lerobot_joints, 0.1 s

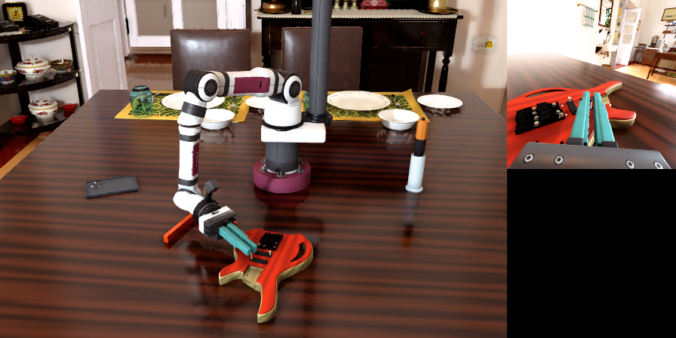R joints 41 72 102 64 99 -23, 445 -68 811, 72 68 -13, 68 -73 -2, 6. Camera 1430 4 1467, -90 -6 -42, -6 100 -1
{"j1.pos": 41.0, "j2.pos": 71.7, "j3.pos": 101.6, "j4.pos": 64.5, "j5.pos": 98.8, "j6.pos": -22.6, "grip.pos": 8}

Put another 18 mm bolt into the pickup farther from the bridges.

{"j1.pos": 41.0, "j2.pos": 72.2, "j3.pos": 101.2, "j4.pos": 64.5, "j5.pos": 98.8, "j6.pos": -22.7, "grip.pos": 4}
